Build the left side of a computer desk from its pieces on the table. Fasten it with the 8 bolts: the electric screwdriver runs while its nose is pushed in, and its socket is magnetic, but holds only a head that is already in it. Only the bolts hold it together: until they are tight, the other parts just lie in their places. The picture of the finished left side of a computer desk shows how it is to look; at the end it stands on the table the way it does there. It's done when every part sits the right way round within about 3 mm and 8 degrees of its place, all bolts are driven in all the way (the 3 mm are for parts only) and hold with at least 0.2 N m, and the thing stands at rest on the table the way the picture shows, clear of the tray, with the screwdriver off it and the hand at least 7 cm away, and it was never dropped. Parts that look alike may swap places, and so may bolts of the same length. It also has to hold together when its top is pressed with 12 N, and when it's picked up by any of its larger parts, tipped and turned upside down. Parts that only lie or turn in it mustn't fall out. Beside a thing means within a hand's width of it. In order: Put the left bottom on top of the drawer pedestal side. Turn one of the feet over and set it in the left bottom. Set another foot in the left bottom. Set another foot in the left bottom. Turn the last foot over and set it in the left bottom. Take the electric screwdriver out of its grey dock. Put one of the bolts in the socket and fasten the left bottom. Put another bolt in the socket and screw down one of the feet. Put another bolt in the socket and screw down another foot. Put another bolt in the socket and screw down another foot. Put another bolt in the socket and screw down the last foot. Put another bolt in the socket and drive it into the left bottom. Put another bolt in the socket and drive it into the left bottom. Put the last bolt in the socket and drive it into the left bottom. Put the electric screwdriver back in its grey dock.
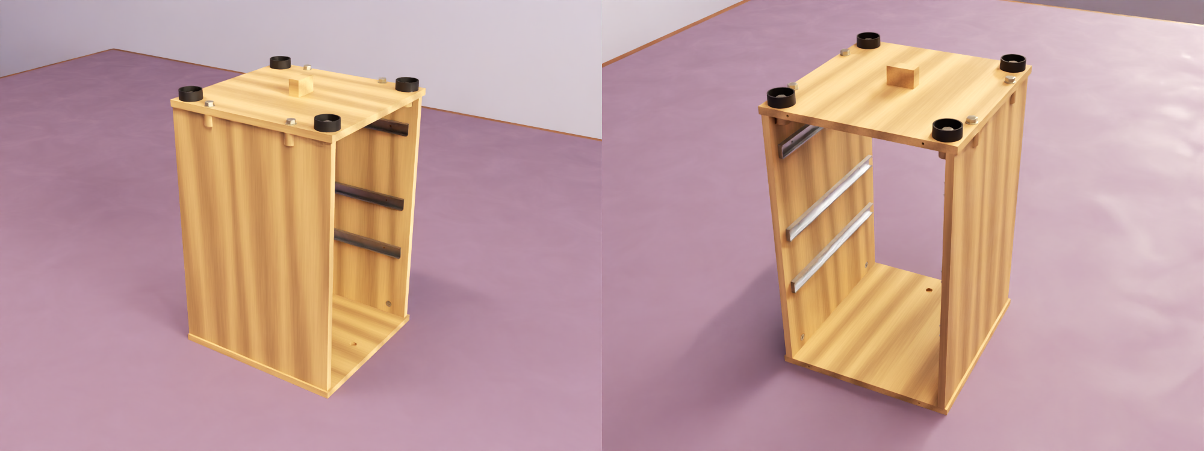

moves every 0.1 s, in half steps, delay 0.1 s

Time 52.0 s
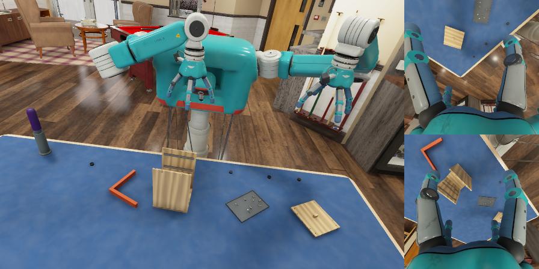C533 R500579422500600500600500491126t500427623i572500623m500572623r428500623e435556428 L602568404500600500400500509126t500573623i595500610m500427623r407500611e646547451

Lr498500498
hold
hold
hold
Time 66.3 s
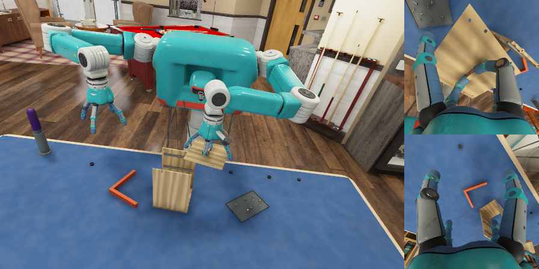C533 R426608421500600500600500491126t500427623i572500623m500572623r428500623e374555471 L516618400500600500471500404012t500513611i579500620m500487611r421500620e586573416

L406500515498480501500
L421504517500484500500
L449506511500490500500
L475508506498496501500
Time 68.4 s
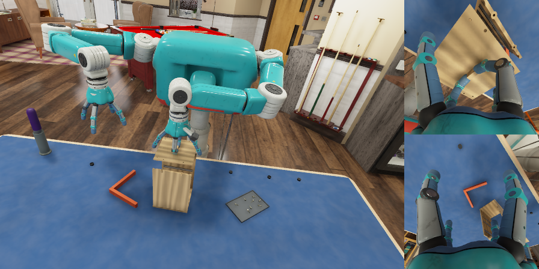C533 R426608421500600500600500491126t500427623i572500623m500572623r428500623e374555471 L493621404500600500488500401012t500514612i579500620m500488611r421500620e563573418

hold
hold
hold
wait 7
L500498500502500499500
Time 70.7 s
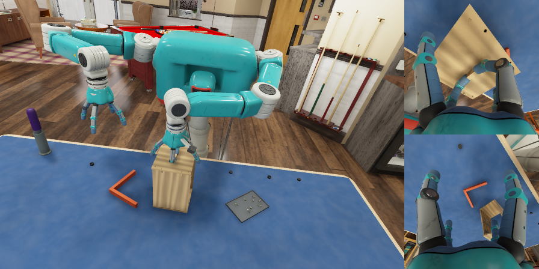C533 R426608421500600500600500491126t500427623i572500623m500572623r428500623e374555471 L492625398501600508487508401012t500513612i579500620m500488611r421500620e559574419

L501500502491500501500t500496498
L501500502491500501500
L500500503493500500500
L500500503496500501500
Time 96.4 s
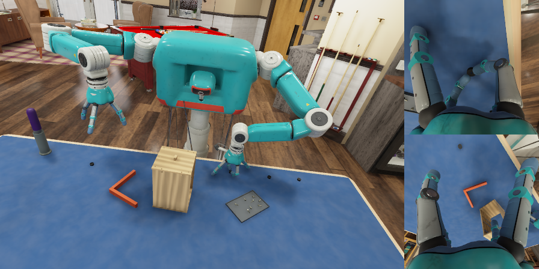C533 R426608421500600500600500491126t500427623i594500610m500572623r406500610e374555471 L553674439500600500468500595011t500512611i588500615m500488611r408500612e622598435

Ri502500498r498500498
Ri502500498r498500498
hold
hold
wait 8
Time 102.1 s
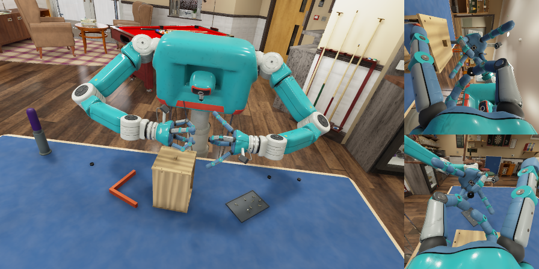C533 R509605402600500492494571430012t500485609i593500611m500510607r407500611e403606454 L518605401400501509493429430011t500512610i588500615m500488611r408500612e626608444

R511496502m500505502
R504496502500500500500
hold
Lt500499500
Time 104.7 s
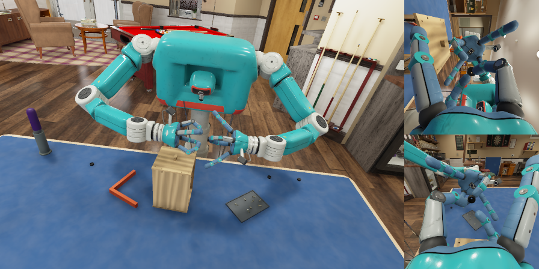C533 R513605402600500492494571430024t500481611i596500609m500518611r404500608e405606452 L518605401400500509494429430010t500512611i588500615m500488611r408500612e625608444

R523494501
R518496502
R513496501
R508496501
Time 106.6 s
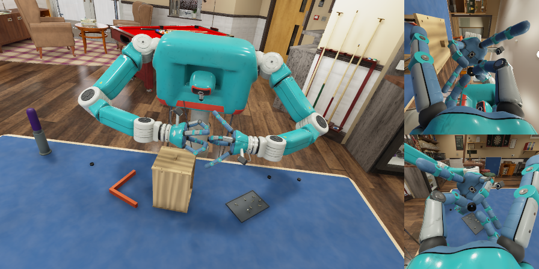C533 R518605401600500492494571430022t500482611i596500609m500518611r404500608e408606450 L518605401400500509494429430010t500512611i588500615m500488611r408500612e625608444

Rt500505500m500495500
Rt500505500m500495500
Rt500505500m500495500
Rt500505500m500501500
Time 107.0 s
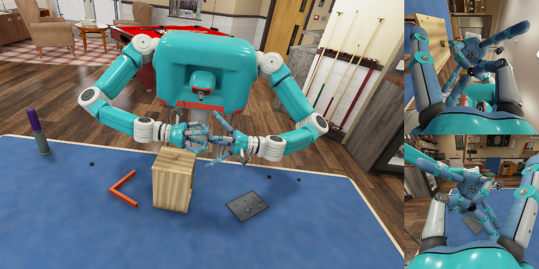C533 R518605401600500492494571430012t500488612i596500609m500513612r404500608e408606450 L518605401400500509494429430010t500512611i588500615m500488611r408500612e626608444

Rt500501498i499500501m500497497r501500501
Ri497500503m500496497r503500503
Ri495500504r504500504
Rt500502499i496500503m500495498r505500504
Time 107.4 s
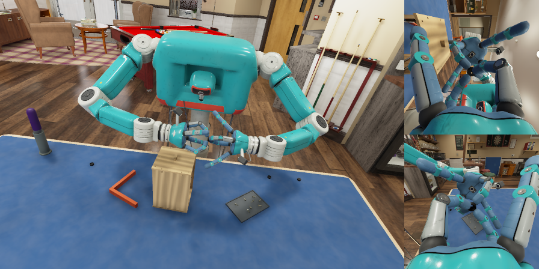C533 R518605401600500492494571430011t500488611i594500611m500513611r405500610e408606450 L518605401400500509494429430010t500512611i588500615m500488611r408500612e626608445

Rm500496499r503500502
Ri497500502
Rr503500502
Rm500496498
hold
Ri499500501
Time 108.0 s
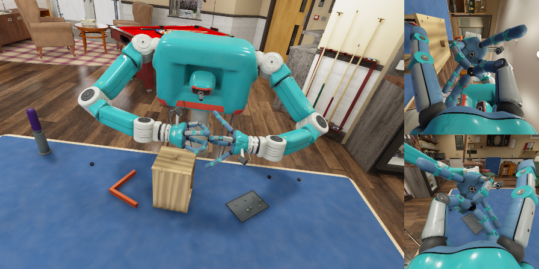C533 R518605401600500492494571430011t500488611i589500615m500513612r411500614e408606450 L518605401400500509494429430010t500512611i588500615m500488611r408500612e626608445

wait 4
Rt500502499
Lt500499500m500501500
Lt500500501m500501500
Lt500502500m500498500
Lt500503500m500497500
Lt500504500m500496500
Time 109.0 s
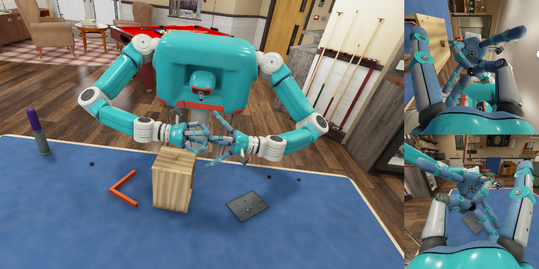C533 R518605401600500492494571430011t500488611i588500615m500513611r411500614e408606450 L518605401400500509494429430011t500512611i588500615m500487611r408500612e626608445

Lt500503500m500496500
Lt500502500i503500498m500498500r499500499
Li505500496r497500498
Lt500501500i506500495r497500497
Li505500496r496500497
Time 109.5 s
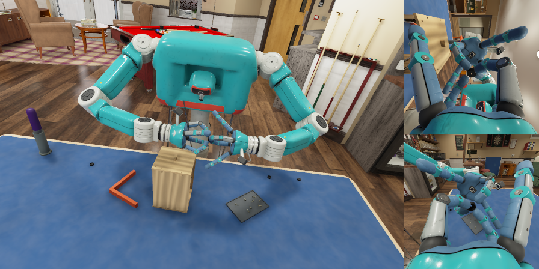C533 R518605401600500492494571430011t500488612i588500615m500512611r411500614e408606450 L518605401400500509494429430019t500516611i591500613m500484611r407500612e625608444

Li504500497
hold
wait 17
R497496502 L506496501
R492496503 L513496501t500502500m500498500
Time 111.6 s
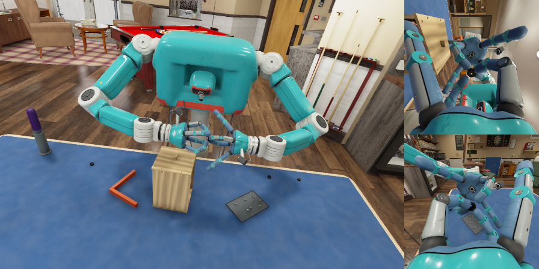C533 R518605401600500492494571430011t500488612i588500615m500512611r411500614e408606450 L518605401400500509494429430019t500517611i596500609m500484611r404500609e626608445

R485496503500500503500 L527498500498500497500
R478496501499500508500 L538502502494500495500m500498500
R468496496498500521500 L551512510482500488500
R461494491497500534500 L558524520469502480500
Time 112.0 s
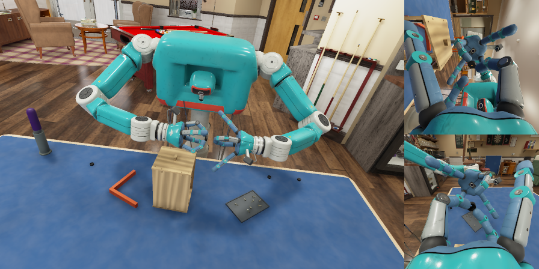C533 R515605401600503492492570429011t500488612i588500615m500512611r411500614e405604451 L524605401400502509492428431023t500518611i596500609m500482611r404500609e629607446

R455492485497498544500 L563532527458506471500
R450492481497496551500 L565542533449510465500
R448492483495496555500e484362474 L566546534445514463500
R451492483495496555500 L569548535446518462500
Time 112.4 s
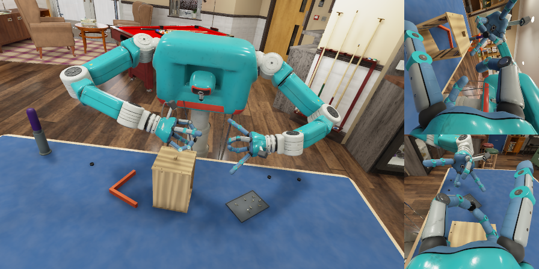C533 R504605397592538493469561427010t500488612i588500615m500512611r411500614e397574444 L539615407404528508471413461023t500519611i596500609m500482611r404500609e642597455

R454498484496496557500 L568546533448522461500
R454506484498494556500 L566544534449526460500
R457514484498494556500 L566544534452530460500
R462522485498494556500 L566544534455534461500
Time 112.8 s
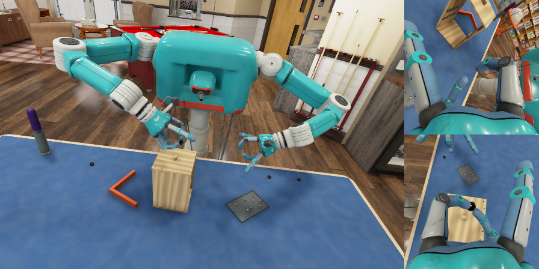C533 R493607394570571494450543424010t500488612i588500615m500512611r411500614e401555440 L554626414418557507443418503023t500519611i596500609m500482611r404500609e650587461

R465526485500492556500 L566546534457538460500
R464528487500492556500e557454477 L566548534461540459500
R462526485499492554500 L565548533465542461500
R465526485501492553500 L566548534468544459500
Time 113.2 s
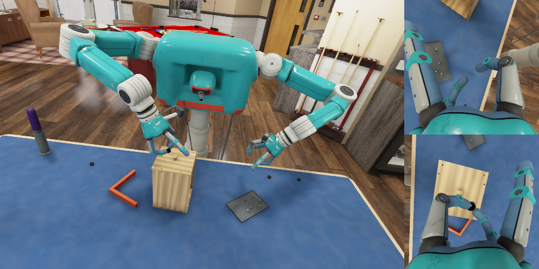C533 R484614390535594497442519421010t500488612i588500615m500512611r411500614e412545436 L569638421441581505429445544023t500519611i596500609m500482611r404500609e654580465

R469528488502492548500 L566548534471548459500
R476530490503494539500 L565546533476550459500
R484524494501496526500 L564546535480550458500
R492516499 L564544535483550458500
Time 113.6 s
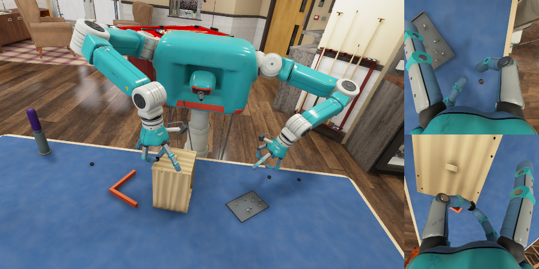C533 R477621388503600500442502418010t500488612i588500615m500512611r411500614e423545432 L584650428470595503440479577023t500519611i596500609m500482611r404500609e656577467

R497506502500500503500 L558544533488546462500
R500500503 L547544528492538469500
L533536519497526478500
L516524508499514488500
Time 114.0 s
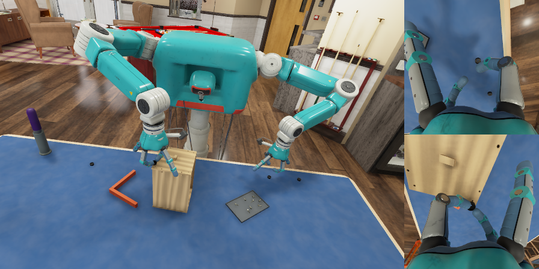C533 R476623387500600500443500418010t500488612i588500615m500512611r411500614e424545431 L596660434496600501464498593023t500519611i596500609m500482611r404500609e656579468

L505512504499506496500
hold
hold
hold
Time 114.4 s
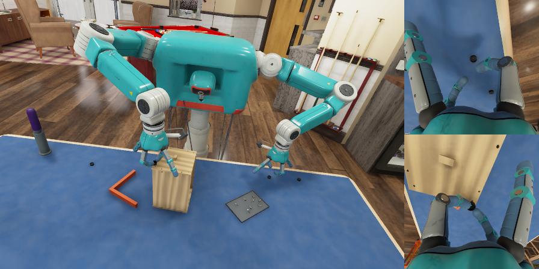C533 R476623387501600500443500418010t500488612i588500615m500512611r411500614e424545431 L597663435500600500468500595023t500519611i596500609m500482611r404500609e655581468

hold
hold
hold
Rt500502498
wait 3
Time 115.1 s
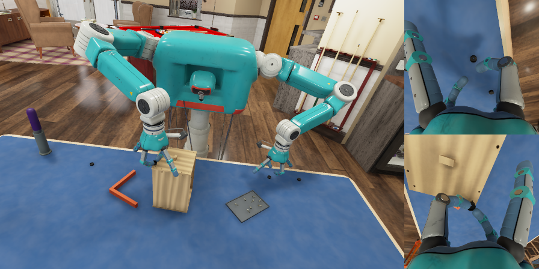C533 R476623387501600500443500418010t500488611i588500615m500512611r411500614e424545431 L597663435500600500468499595023t500519611i596500609m500482611r404500609e655581468

hold
hold
Rt500502499
hold
hold
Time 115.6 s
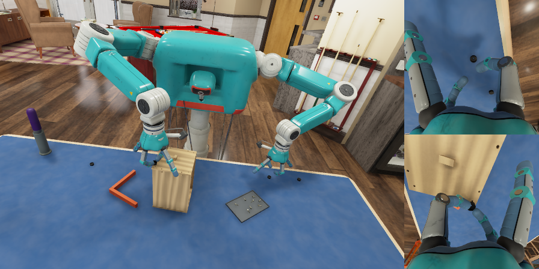C533 R476623387501600500443500418010t500488611i588500615m500512611r411500614e424545431 L597663435500600500468499595023t500519611i596500609m500482611r404500609e655581468

hold
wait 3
R501498502
R503500500
R503504500
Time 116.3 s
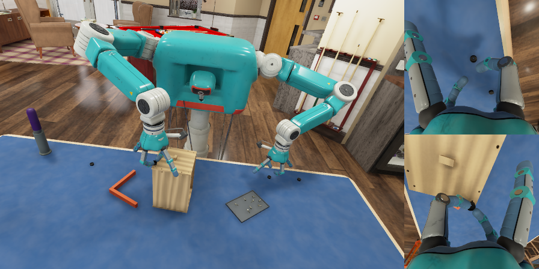C533 R476623387501600500443500418010t500488611i588500615m500512611r411500614e424545431 L597663435500600500468499595023t500519611i596500609m500482611r404500609e655581468

R503506500
R503506500
R503504500
R501502502
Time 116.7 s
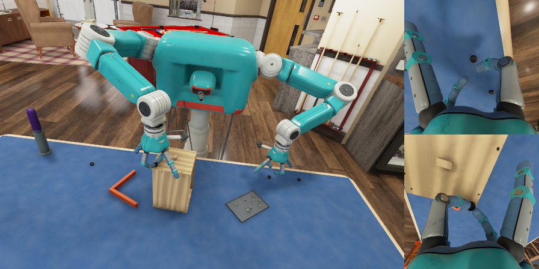C533 R477625387501600500443500418010t500488611i588500615m500512611r411500614e425547431 L597663435500600500468499595023t500519611i596500609m500482611r404500609e655581468

hold
hold
R498496501t500501500
R501498502m500499500
R501498502
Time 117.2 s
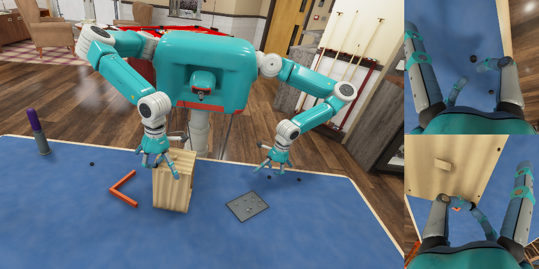C533 R477625387501600500443500418005t500491610i588500615m500509610r411500614e425547431 L597663435500600500468499595023t500519611i596500609m500482611r404500609e655581468

Rm500499500
Rt500501500
Rm500499500
hold
hold
Rm500499500
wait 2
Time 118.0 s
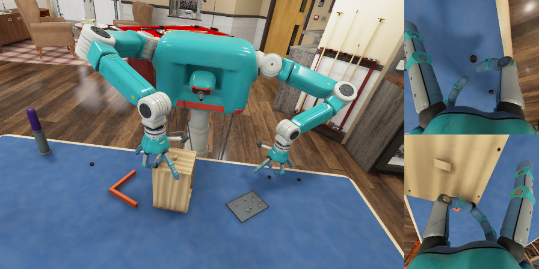C533 R477626387501600500443500418001t500492610i588500615m500507610r411500614e425547431 L597663435500600500468499595023t500519611i596500609m500482611r404500609e655581468

Rt500497501i503500497m500503501r497500498
Rt500494501i507500495m500507501r494500495
Rt500493501i508500494m500508501r493500494
Rm500506501
hold
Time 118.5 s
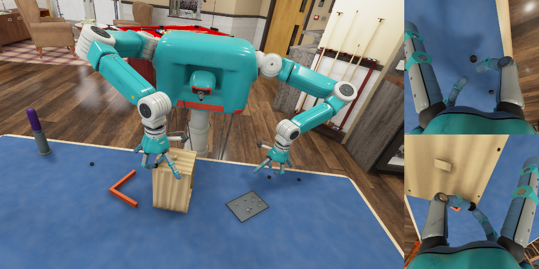C533 R477625387501600500443500418014t500486611i596500609m500513610r405500609e425547431 L597663435500600500468499595023t500519611i596500609m500482611r404500609e655581468

Rm500502501
hold
hold
hold
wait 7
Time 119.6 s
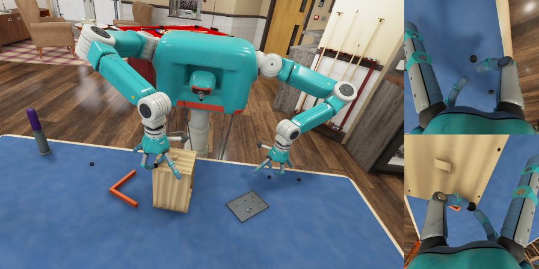C533 R477626387501600500443500418017t500485611i596500608m500515611r404500608e425547431 L597663435500600500468499595023t500519611i596500609m500482611r404500609e655581468

hold
hold
hold
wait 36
R498492501
